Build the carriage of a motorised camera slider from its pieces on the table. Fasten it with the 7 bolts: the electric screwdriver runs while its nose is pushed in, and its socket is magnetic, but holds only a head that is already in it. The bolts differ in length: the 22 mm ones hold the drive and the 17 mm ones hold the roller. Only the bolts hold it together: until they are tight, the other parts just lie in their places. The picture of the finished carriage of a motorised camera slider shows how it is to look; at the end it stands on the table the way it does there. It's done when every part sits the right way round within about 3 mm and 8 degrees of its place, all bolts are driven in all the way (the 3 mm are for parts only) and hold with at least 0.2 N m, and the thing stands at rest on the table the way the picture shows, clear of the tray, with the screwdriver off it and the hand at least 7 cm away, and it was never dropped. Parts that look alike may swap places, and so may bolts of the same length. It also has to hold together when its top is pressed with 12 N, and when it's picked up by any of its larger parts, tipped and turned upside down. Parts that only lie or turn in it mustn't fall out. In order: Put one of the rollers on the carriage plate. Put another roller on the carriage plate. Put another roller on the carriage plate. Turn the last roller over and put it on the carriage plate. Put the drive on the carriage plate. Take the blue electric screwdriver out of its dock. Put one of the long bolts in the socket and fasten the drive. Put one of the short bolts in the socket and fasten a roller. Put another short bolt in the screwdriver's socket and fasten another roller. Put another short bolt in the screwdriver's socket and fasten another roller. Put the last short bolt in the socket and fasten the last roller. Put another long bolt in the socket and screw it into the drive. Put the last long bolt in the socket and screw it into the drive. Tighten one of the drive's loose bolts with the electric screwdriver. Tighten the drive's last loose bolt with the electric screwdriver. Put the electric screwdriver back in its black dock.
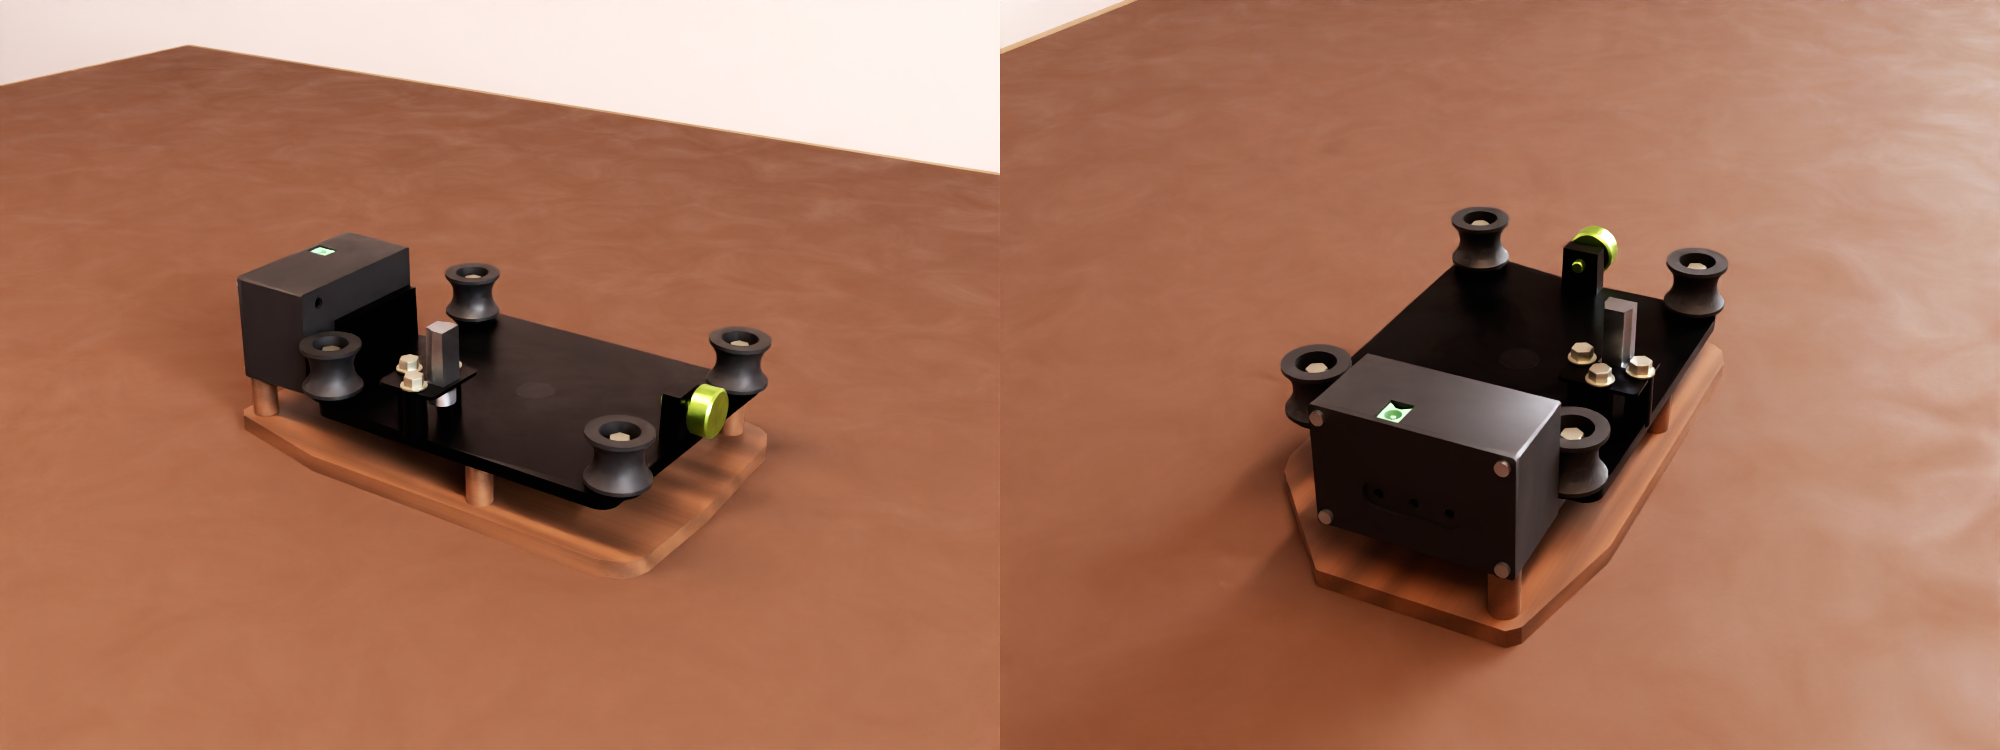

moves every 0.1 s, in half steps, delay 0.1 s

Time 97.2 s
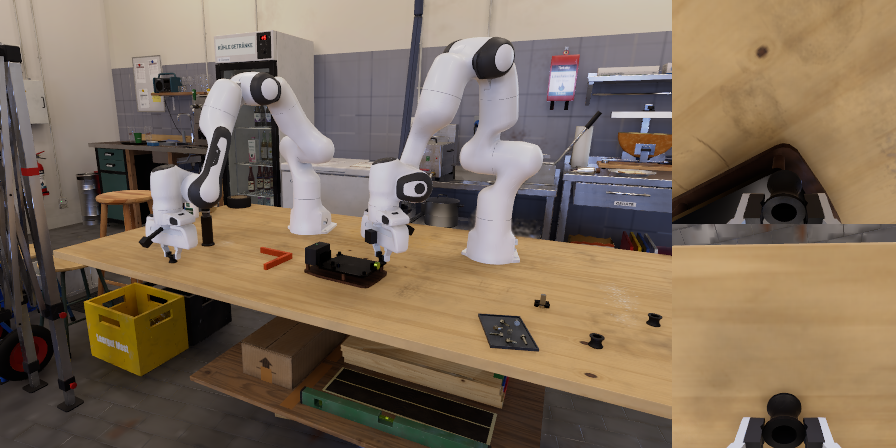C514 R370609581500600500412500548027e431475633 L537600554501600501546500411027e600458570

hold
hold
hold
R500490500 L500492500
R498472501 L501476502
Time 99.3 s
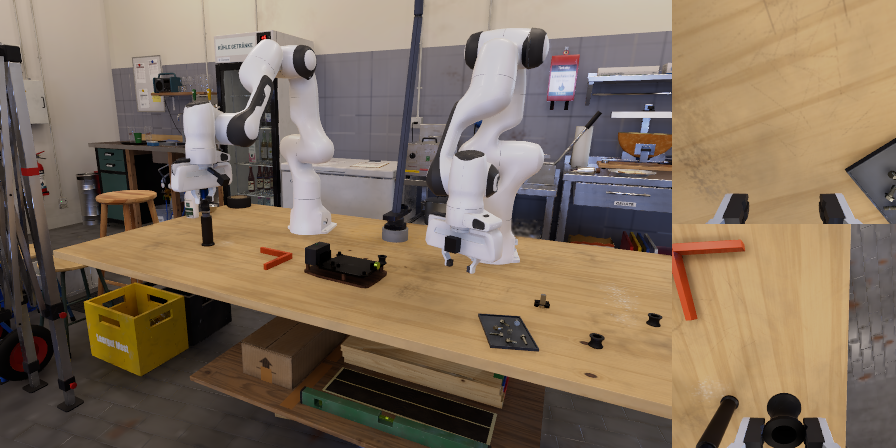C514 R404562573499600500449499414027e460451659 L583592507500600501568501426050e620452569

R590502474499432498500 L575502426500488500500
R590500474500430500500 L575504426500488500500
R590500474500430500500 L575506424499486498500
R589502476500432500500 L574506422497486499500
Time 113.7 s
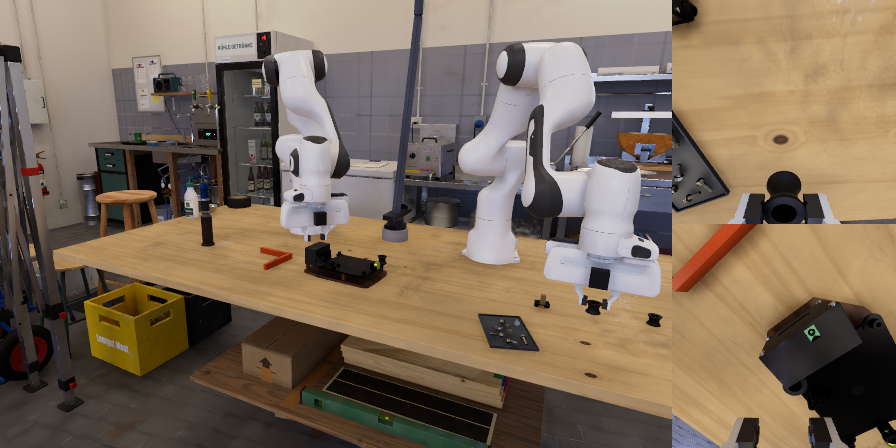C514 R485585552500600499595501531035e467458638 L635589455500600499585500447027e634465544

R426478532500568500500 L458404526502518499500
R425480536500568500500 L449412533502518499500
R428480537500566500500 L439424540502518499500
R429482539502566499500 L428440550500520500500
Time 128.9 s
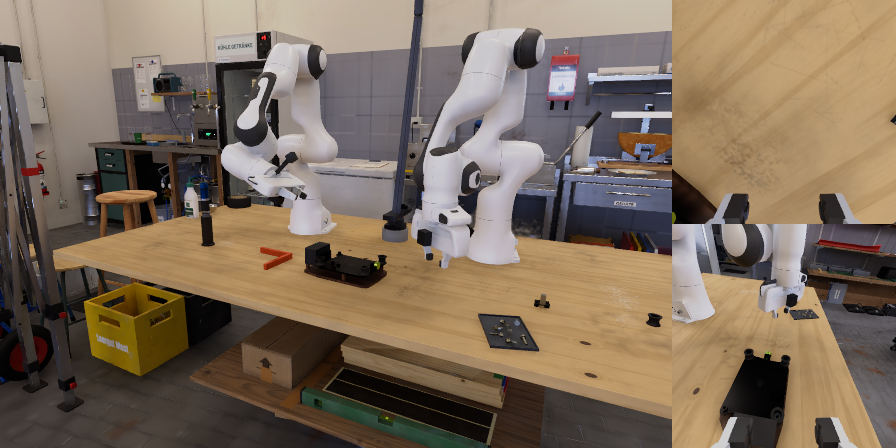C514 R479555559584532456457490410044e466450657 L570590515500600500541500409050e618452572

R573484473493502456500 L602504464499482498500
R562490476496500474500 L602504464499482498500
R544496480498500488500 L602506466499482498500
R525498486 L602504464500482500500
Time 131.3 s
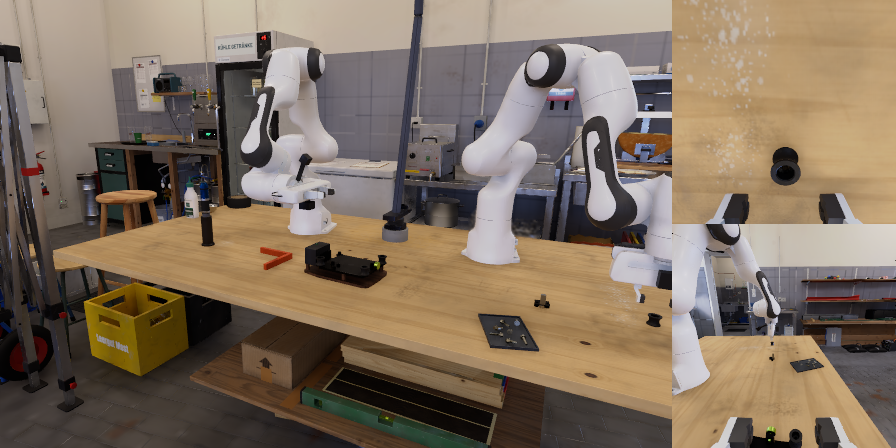C514 R498551551588501453453500412044e465454646 L686601477500600501590501456050e652466547

hold
hold
hold
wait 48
L499502498500500500494
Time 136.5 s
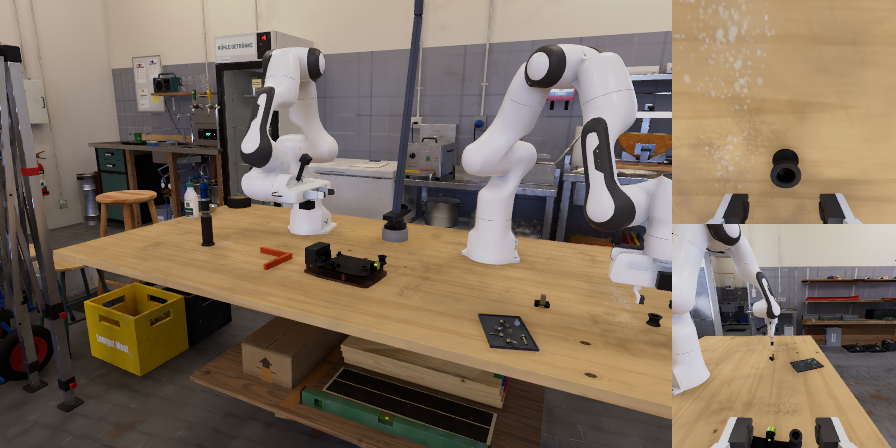C514 R498551552588500453453500412044e465454646 L686601477500600500590500456050e652466547

L499512498
L501522497
L502528499
L503526497
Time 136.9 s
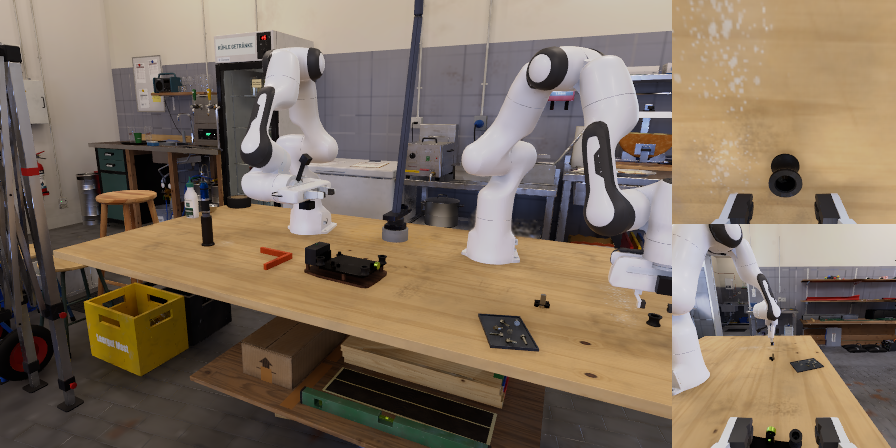C514 R498551552588500453453500412044e465454646 L686604476500600500590500456044e652467545

L501524497
L500518500
L499510503
L500504500
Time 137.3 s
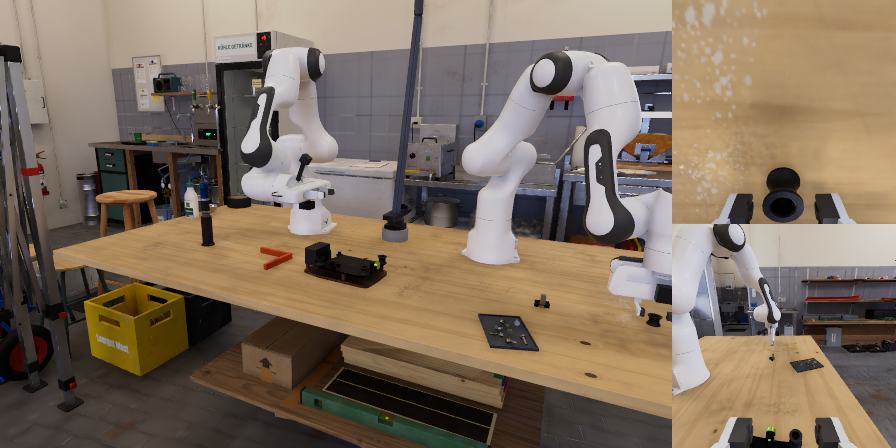C514 R498551552588500453453500412044e465454646 L686609476500600500590500456044e654470542

hold
L500500500500500500460
L500500500500500500460
L500500500500500500460
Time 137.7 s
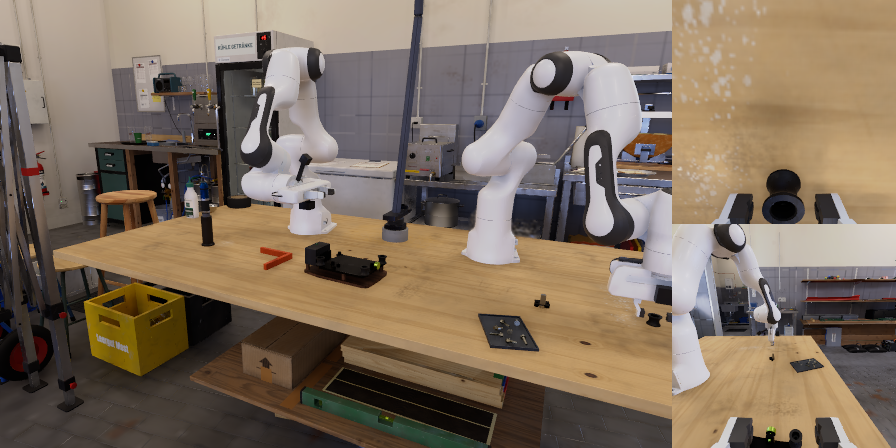C514 R498551552588500453453500412044e465454646 L686609476500600500590500456044e654470542

L500500500500500500468
hold
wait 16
L500488500
L502470499
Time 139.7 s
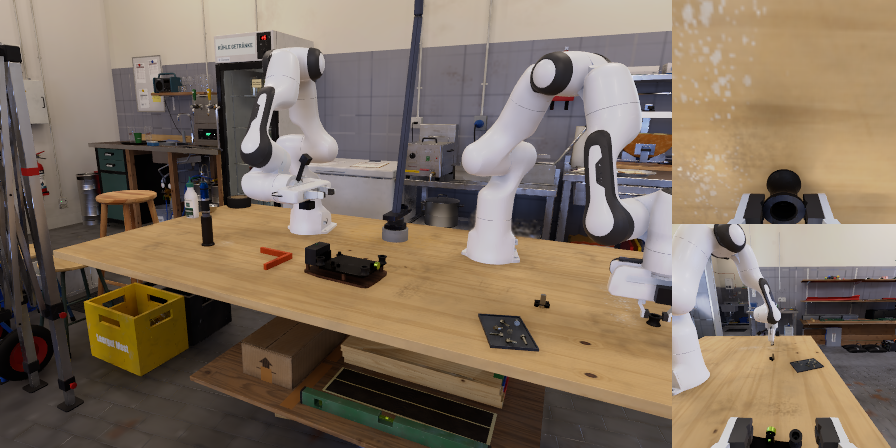C514 R498551552588500453453500412044e465454646 L686609476500600500590500456027e654470542

L494446502
L482428508
L459418515
L436422524
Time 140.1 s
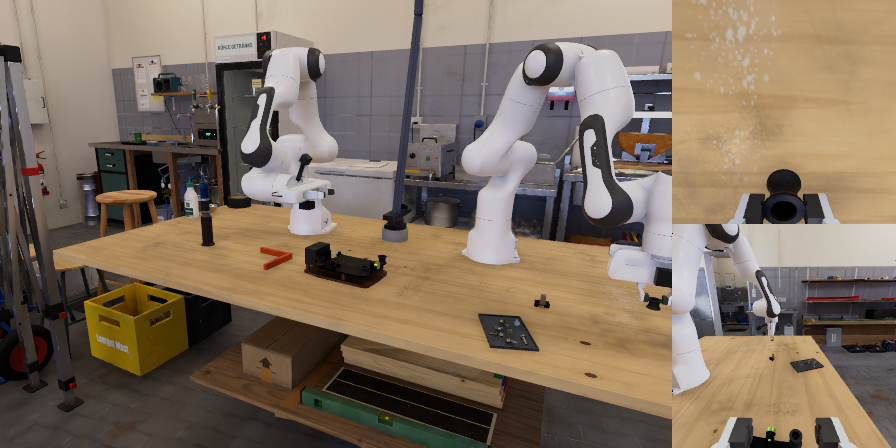C514 R498551552588500453453500412044e465454646 L684597477500600499590500456027e651464548

L420432532
L414440533
L410450535
L405460538
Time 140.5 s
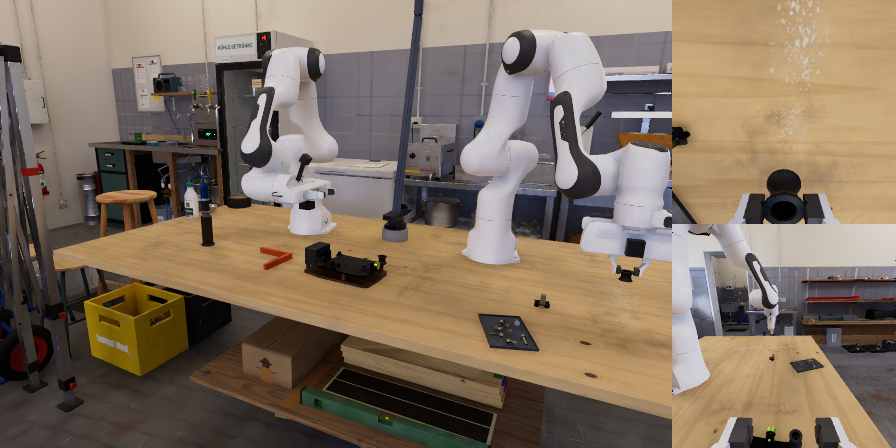C514 R498551551588500453453500412044e465454646 L667583483500600499590499456027e642454563

L403472539
L401480539
L399484540503502501500
L399482538
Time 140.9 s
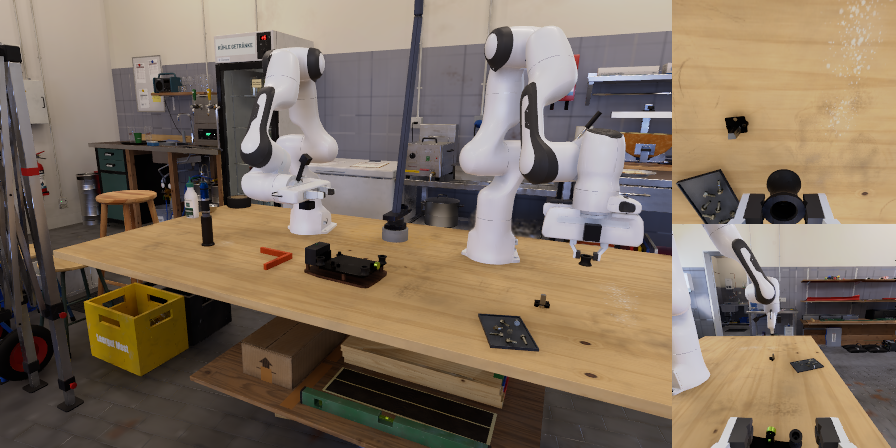C514 R498551552588500453453500412044e465454646 L647577491500600500590500456027e635449576

L399482538
L397482541
L397482541501502502500
L399482540
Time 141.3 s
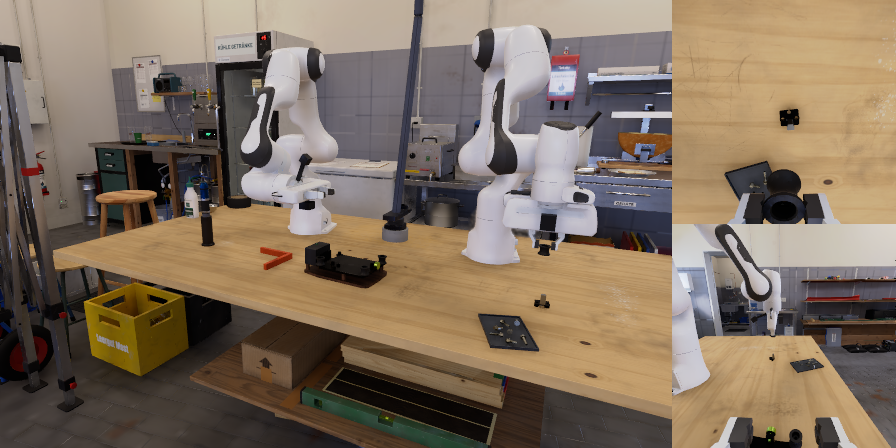C514 R498551552588500453453500412044e465454646 L626573499500600500590500455027e630448588

L399482538505502509500
L397484541514502523500
L397482541520502536500e502500514
L397480539523502541500
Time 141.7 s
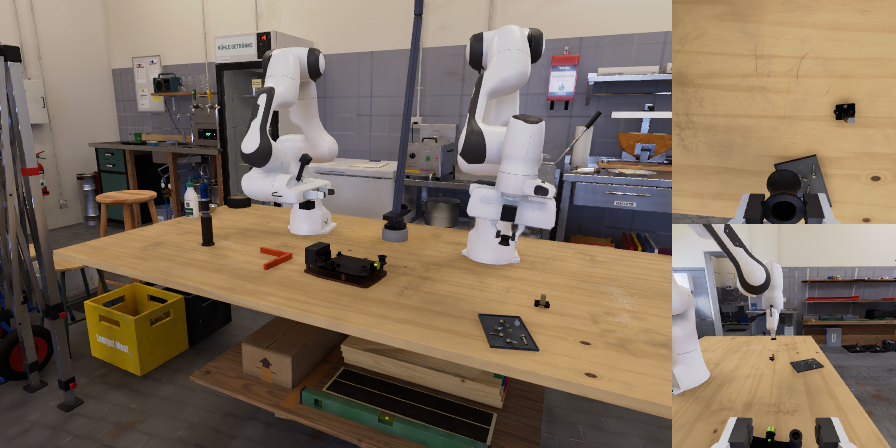C514 R498551551588500453453500412044e465454646 L605570507490599505589511455027e629448596

L395480539524500543500
L396482541524500543500
L396482543522500543500
L396482541522500543500
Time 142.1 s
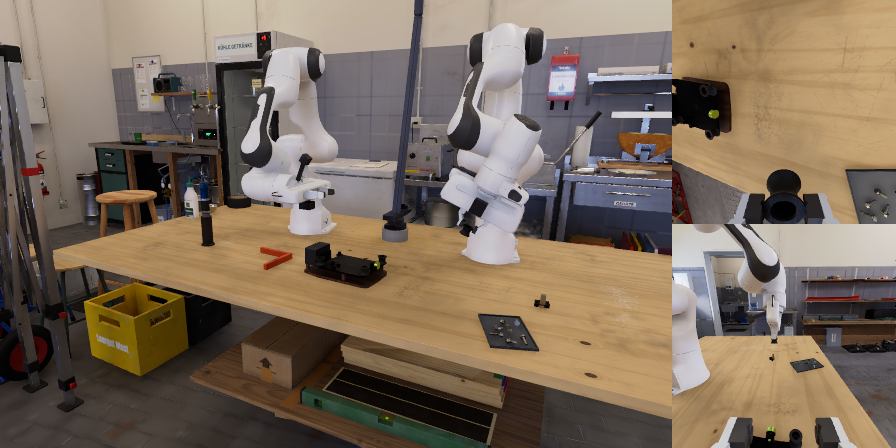C514 R498551552588500453453500412044e465454646 L583566516462590520580543459027e629448596

L394482542522500543500
L394482542524502543500
L394478542522500543500
L396476541522500543500
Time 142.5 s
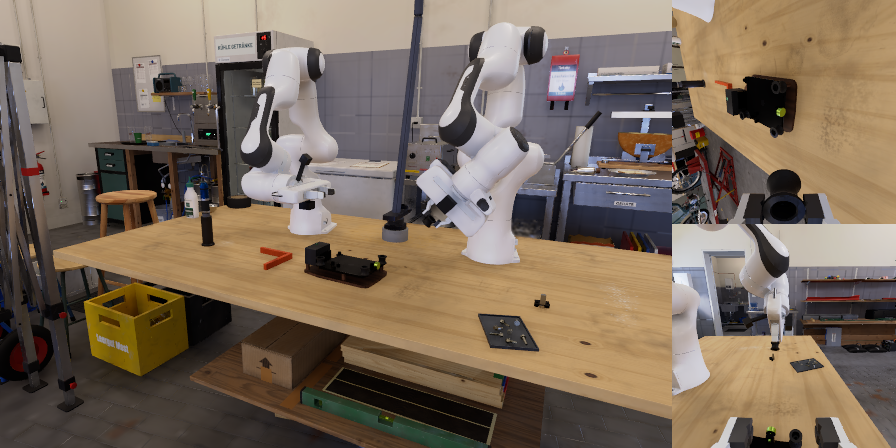C514 R498551551588500453453500412044e465454646 L561562524438571534563570467027e628448591

L397476541522500543500
L400480542524500543500
L400480542525498545500
L399476540523498545500
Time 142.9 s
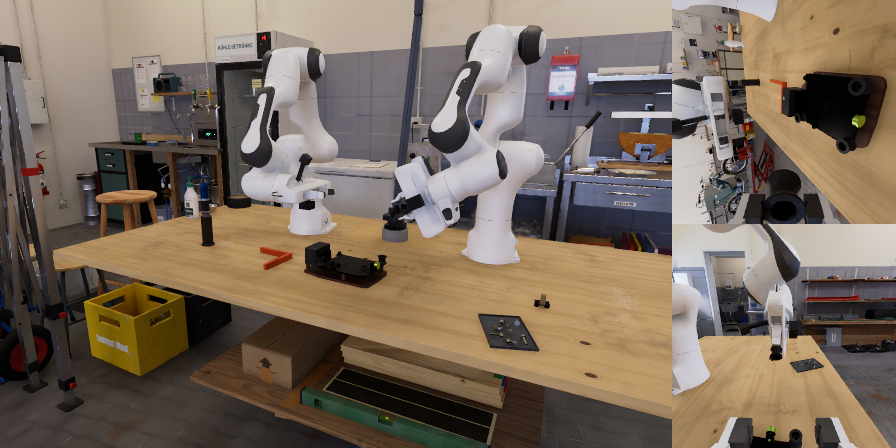C514 R498551552588501453453500412044e465454646 L540558533421544543539590480027e624449583

L398470536522498543500
L399466538521500541500
L408472535520500536500
L418482534515498527500
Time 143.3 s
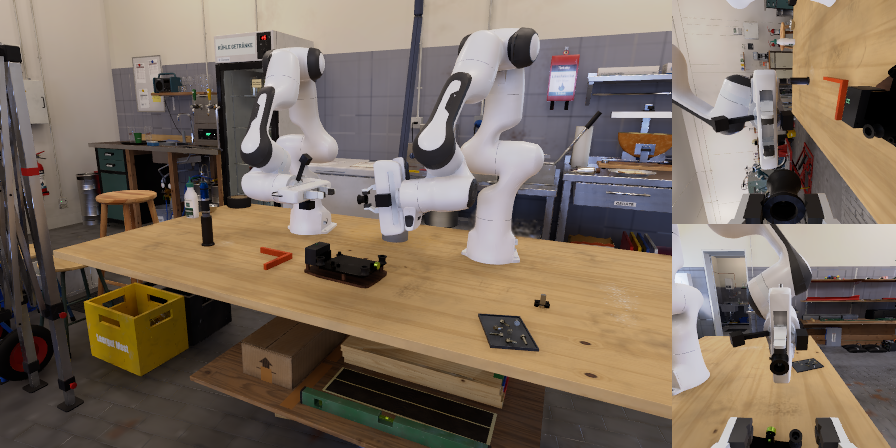C514 R498551552588501453453500412044e465454646 L519552541413511547510599494027e616452574

L435492527509498516500
L453498523
L474500512501498502500
hold
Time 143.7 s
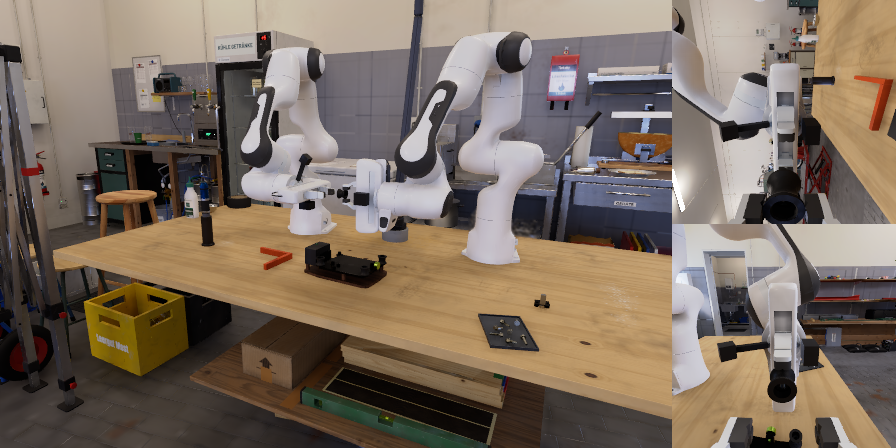C514 R498551552588500453453500412044e465454646 L507550547412500548500600500027e609455569

L498502501
hold
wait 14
R504500499500500500496
R513498494
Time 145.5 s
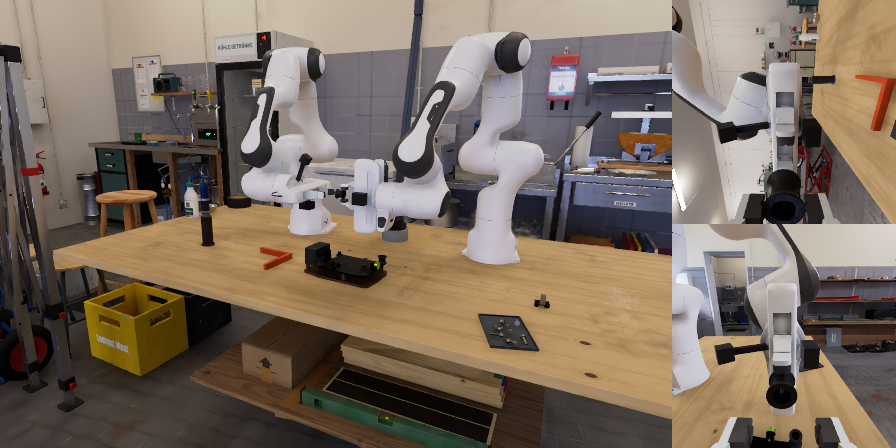C514 R498551552588500453453500412044e465454646 L506550547412500547500600500027e609455569

R522498491
R526498490
R526500490
R524500490
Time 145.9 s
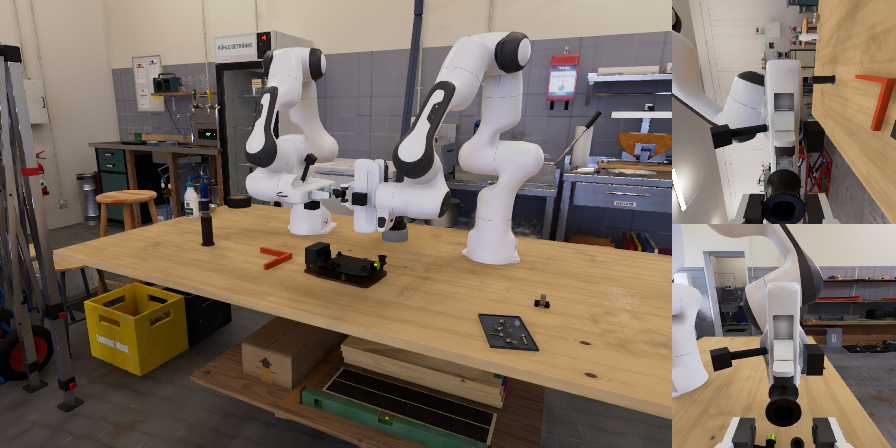C514 R502550550588500453453500412040e466454646 L506550547412500547500600500027e609455569

R518500490
hold
hold
R501500502500500500460
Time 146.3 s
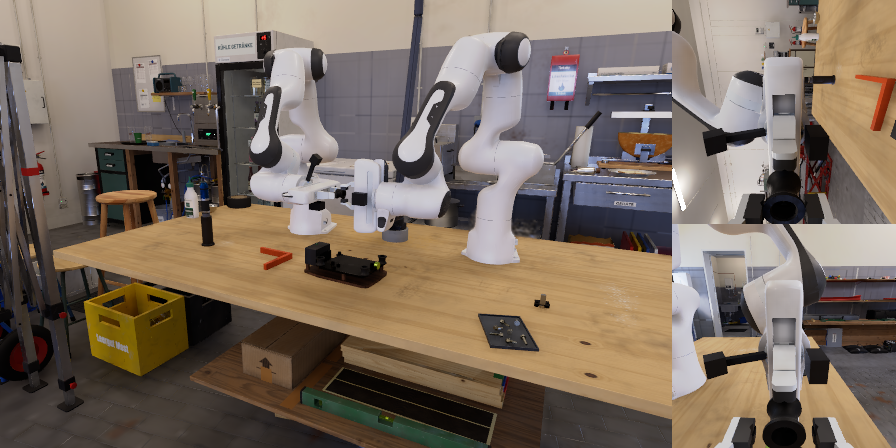C514 R505550548588500453453500412040e467455645 L506550547412500547500600500027e609455569

hold
hold
hold
hold
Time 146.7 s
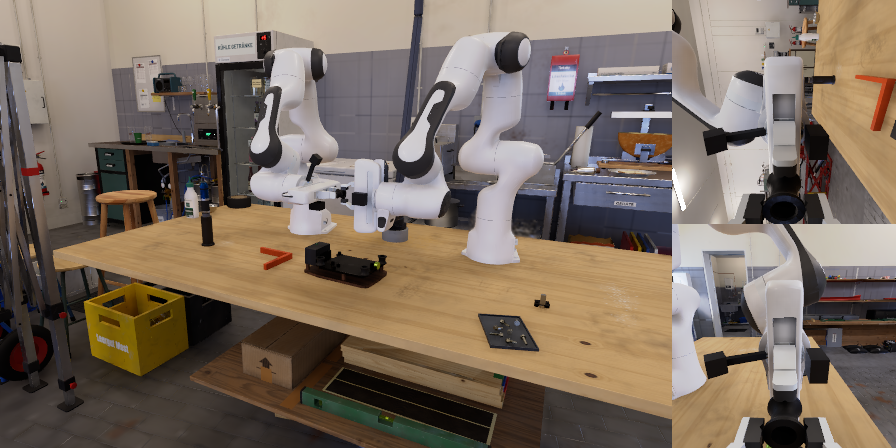C514 R505550548588500453453500412027e467455645 L506550547412500547500600500027e609455569

hold
hold
R500500500
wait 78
L500500500500500500515
L500500500500500500513
hold
hold
R494500502 L505500496
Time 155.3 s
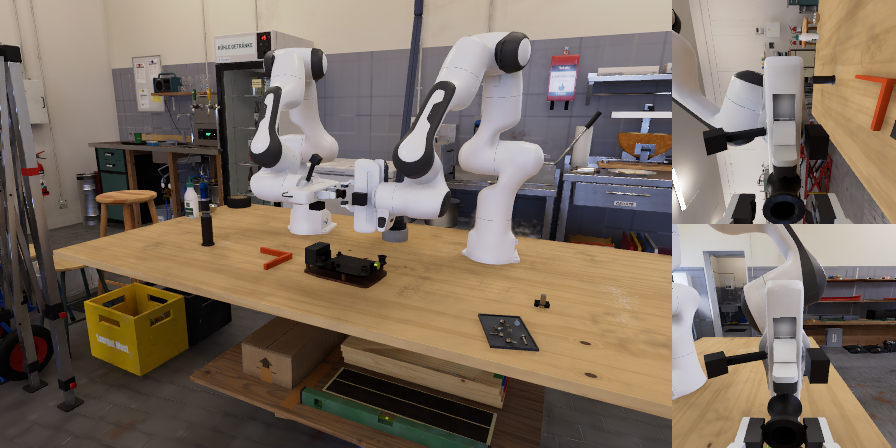C514 R505550548588500453453500412027e467455645 L506550547412500547500600500040e609455569

R478500509 L519500488
R468506518504500507500 L539502477497500499500
R477526528515500527500 L561506466492500496500
R494544533525500547500 L577512459480500490500
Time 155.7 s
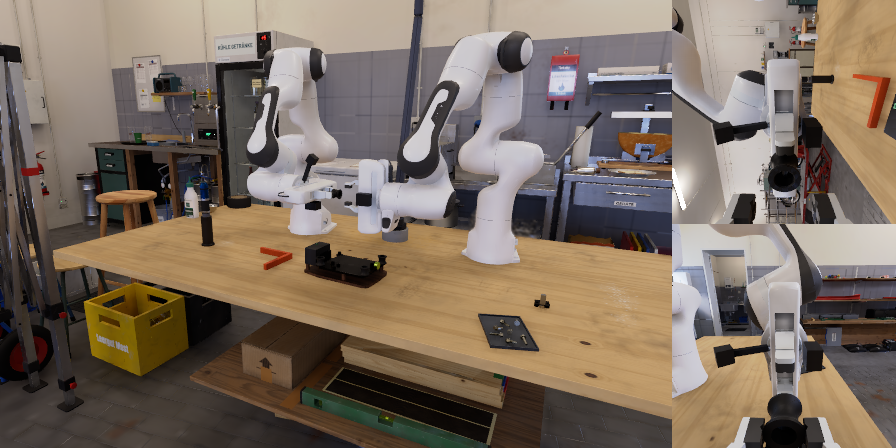C514 R501551550588502453453500412027e466454646 L510550545412501547500600499040e610454569

R505554536531500559500 L587522458464502480500
R508556533532500563500 L592530460451506471492
R513558534531498566500 L597534461446508467500
R510552531520492565500 L599534461445510465500
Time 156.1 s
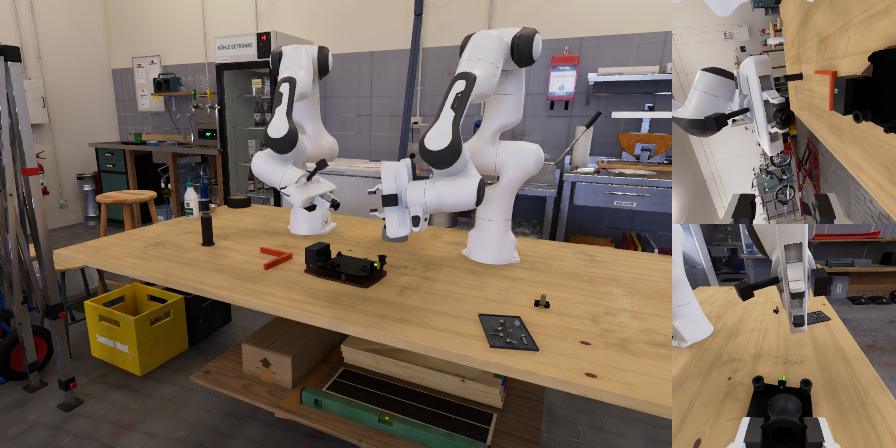C514 R501561558580543458453501412027e472451656 L528555537414523545513596476040e618451575

R508542527500478561500 L597536461447514464500
R507534521484464557500 L597538461446518462500
R509530520481456552500 L595538462448520462500
R508528518484454549500 L595534464450522461500
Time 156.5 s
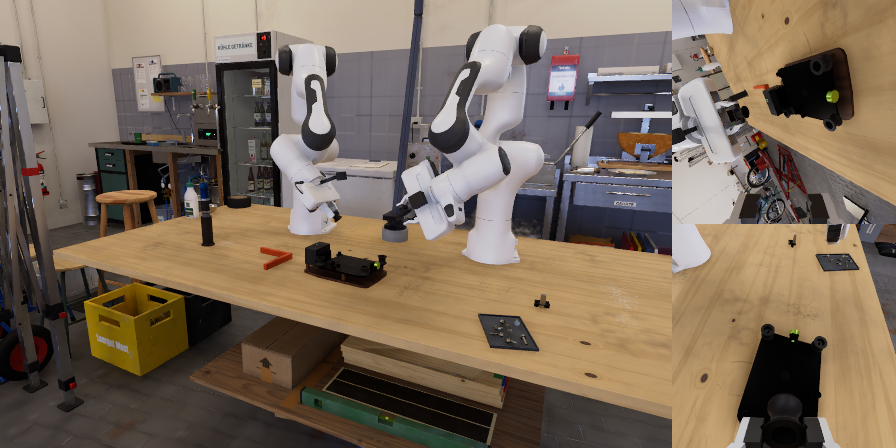C514 R502571563559574469469485406027e476450658 L548562529428559537531575441032e625448585

R508528518488450548500 L596536466453524458500
R506530519490448547500 L599534462455526458500
R506530519491446545500 L599534461457528457500
R506530519495446544500 L598532459463530461500
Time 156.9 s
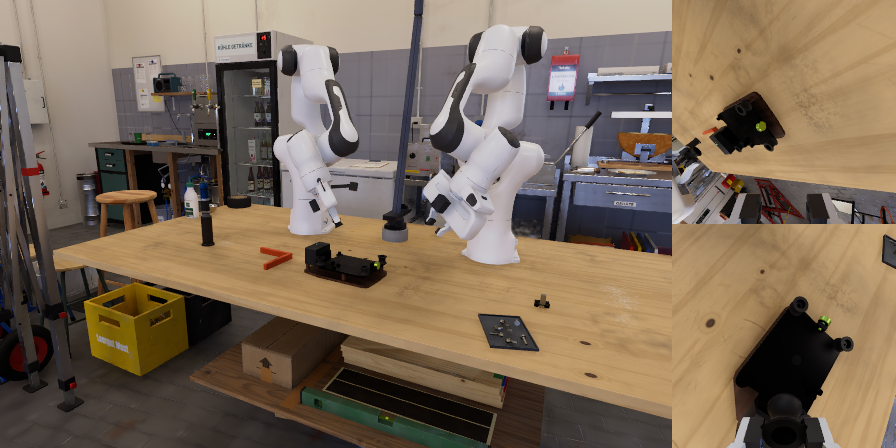C514 R503576567541589479512472405027e478450657 L569569521453586522534541415032e628448591

R507528517498444540500 L594530460471530474500
R506528519502442539500 L595530462479532486500
R503528518505442536500 L595532464486532494500
R501528516506444532500 L595532464489532499500
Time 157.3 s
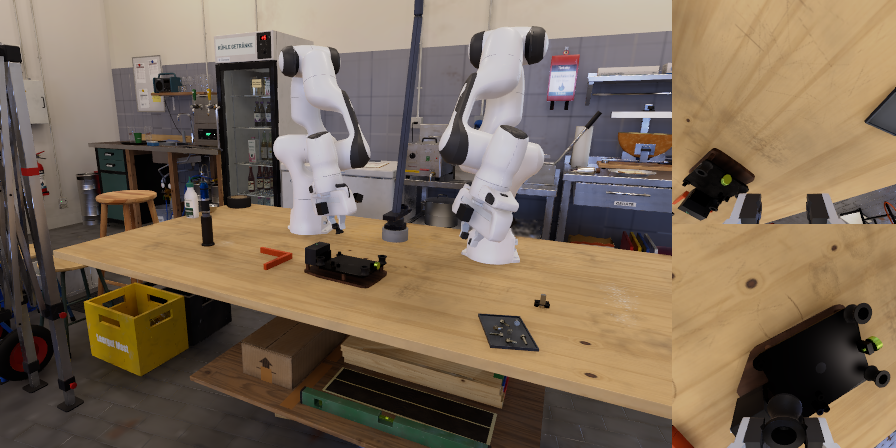C514 R504583571519598490557481420027e479451653 L589576514474596510519515403032e629448590

R502532514508450527500 L594534464492532502500
R502534512509462520500 L593534462492532502500
R502534506 L594534464492532500500
R501526502501494502500 L594532464490530501500
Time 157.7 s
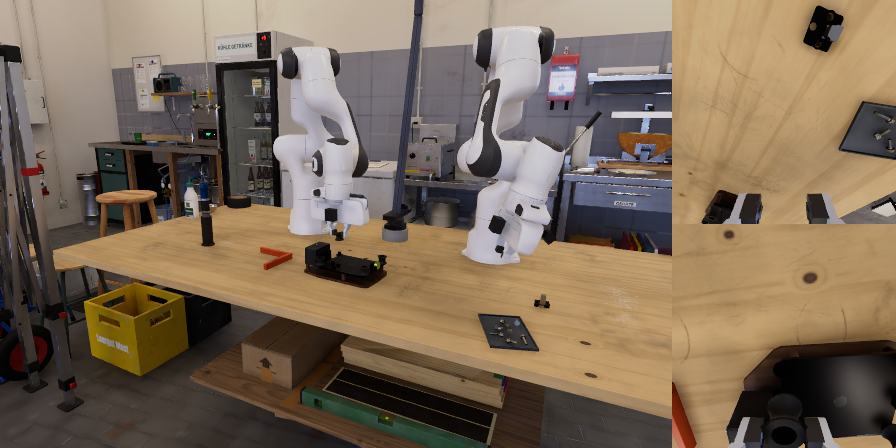C514 R505589574500600499583499445027e479453648 L608582506475596510495509401032e630449581

L592530465490530503500
R500504500 L586532467492528502500
L569536472494524500500
L546540481496516499500
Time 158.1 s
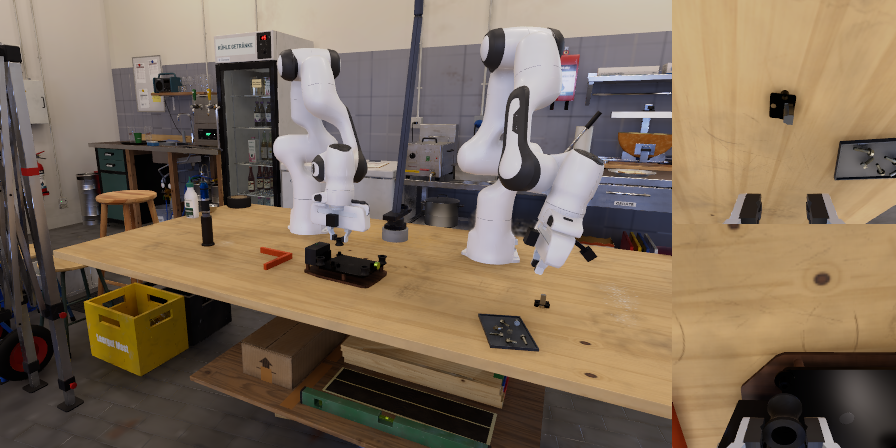C514 R505593574499600499585500447027e479455644 L628589499475596509472502404032e631451569

L518538492
L502530499
L494516502500500500500
hold
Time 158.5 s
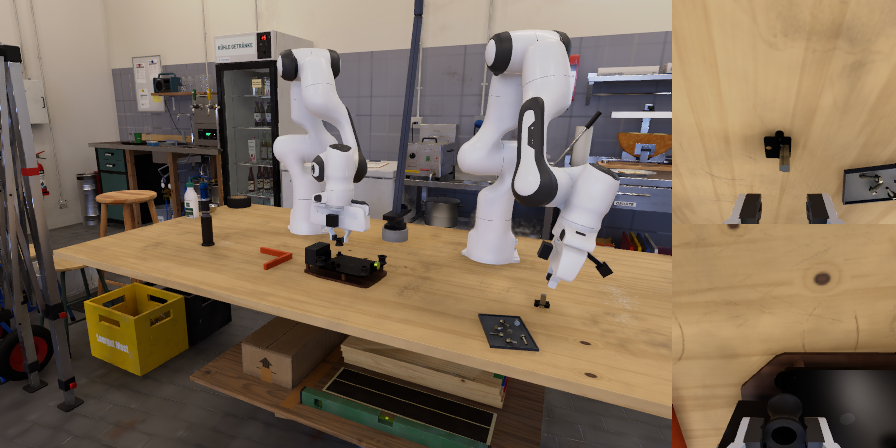C514 R505593574499600499585500447027e479455644 L634596497476597509465500406032e631455560

hold
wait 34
L500500500500500500494
R500508500501500502500 L498510501e506504492
R501520502503500503500 L494524502
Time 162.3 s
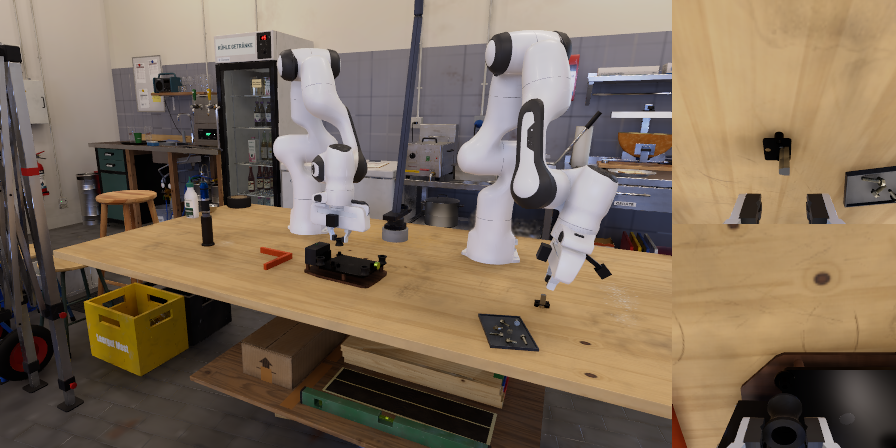C514 R505593574500600499585500447027e479455644 L633597497476597509465500406032e631455560

R501528502503500503500 L492534502500500500505
R500526500 L490534503
R499522498 L492532502
R500518500 L494528502500500500474
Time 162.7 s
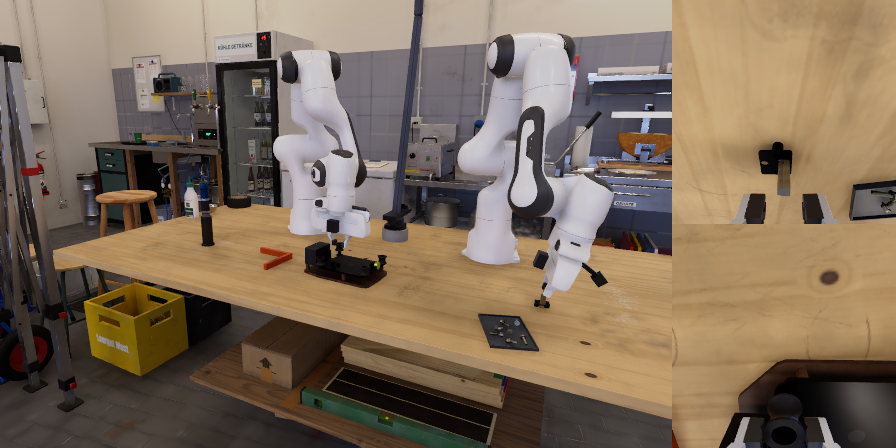C514 R505597574498600501585503447027e480457640 L632602498475596510465500406026e631458554

R502512499 L497518499
R500508500
R500504500
hold
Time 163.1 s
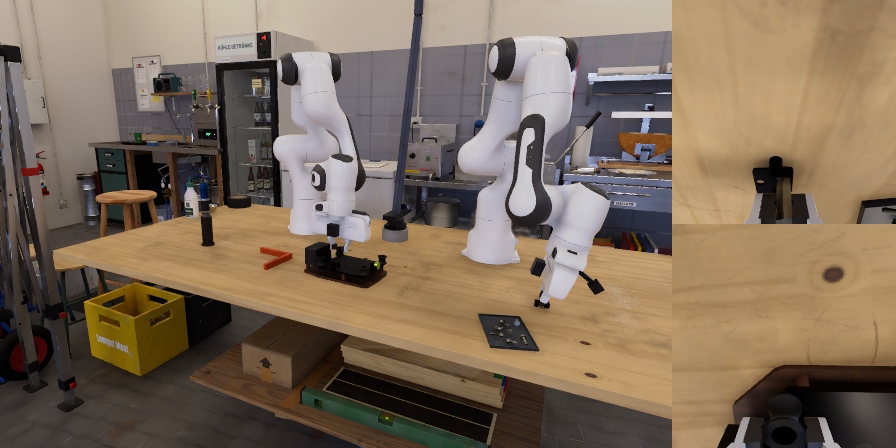C514 R505600574498600501585502447027e480459637 L631607498475596509465500406009e631460550

hold
hold
hold
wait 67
R500500500501500502515
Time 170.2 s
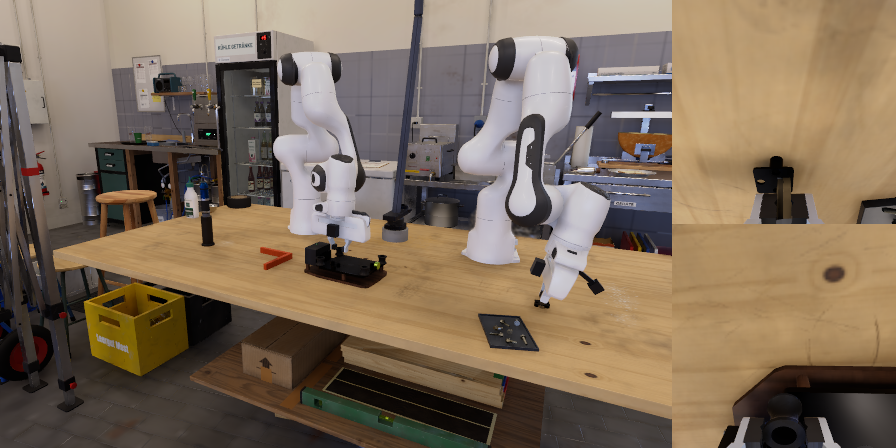C514 R505600574498600501585502447027e480459637 L631607498476596509465500406009e631460550

R500500500501500502508
R500500500500500500500
hold
hold
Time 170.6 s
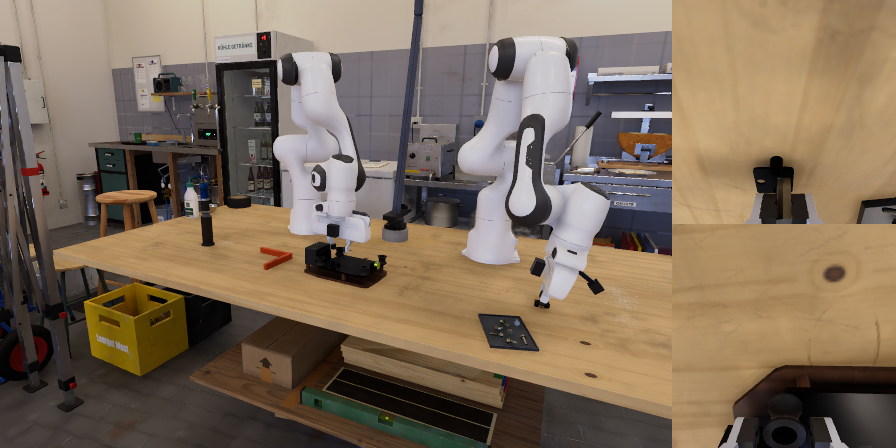C514 R505600574497600501585503447035e480459637 L631607498476597509465500406009e631460550

R500486500 L500486500
R500466500 L498470501
R497440499500504500500 L493444498499498498500
R496420501500506500500 L482426495499494498500
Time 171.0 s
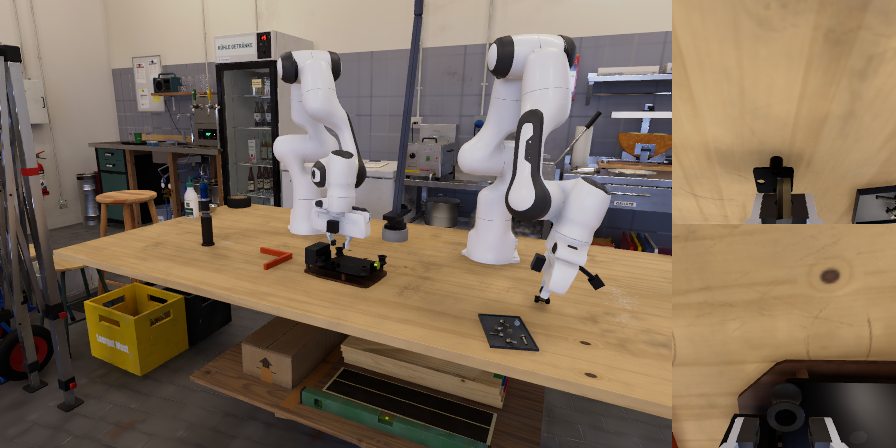C514 R505596574497600501584503447035e480457640 L631603498476597509465500406009e631458553

R489404504500514500500 L463418489499486498500
R482398510500522500517 L445426486501480497500
R477398514500530500500 L426438485501476497500
R475398514500532500500 L414448487499474498500
